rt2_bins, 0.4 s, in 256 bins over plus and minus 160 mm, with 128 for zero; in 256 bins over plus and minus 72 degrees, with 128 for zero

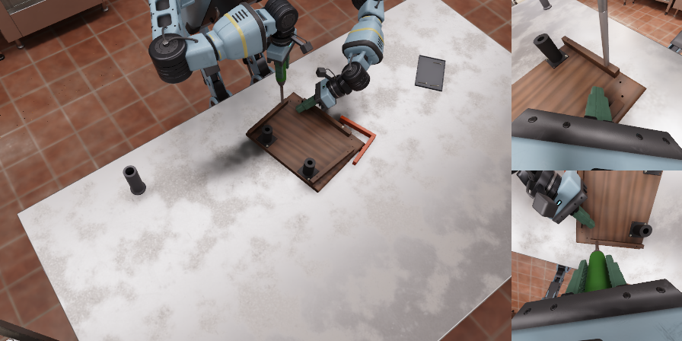R 439 -93 956, 7 5 -100, 49 -87 -1, 33. L 495 -50 792, -35 -72 -61, -68 63 -36, 0. Base. Camera 1117 -696 1961, -39 29 -88, 59 81 1

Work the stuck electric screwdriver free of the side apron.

0 128 128 128 128 128 128 203 134 122 147 130 129 131 254 128 128 128
